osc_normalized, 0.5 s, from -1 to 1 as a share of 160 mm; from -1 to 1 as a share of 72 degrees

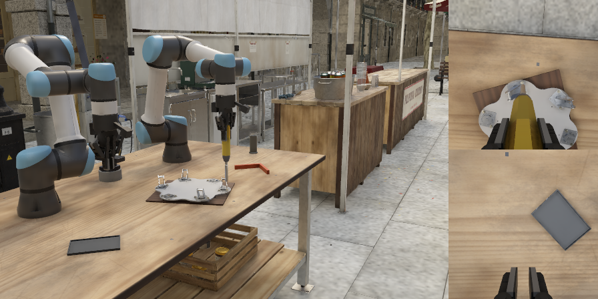R 429 -430 232, 0 0 -100, 0 -100 0, 12. L 577 42 248, 1 -1 -100, 7 -100 1, 29. Camera 1423 -1412 576, -49 84 -23, 86 50 -2

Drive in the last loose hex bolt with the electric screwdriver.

[0.000, 0.000, 0.000, 0.000, 0.000, 0.000, 0.72, 0.007, 0.006, -0.188, 0.000, 0.000, 0.000, 0.64]
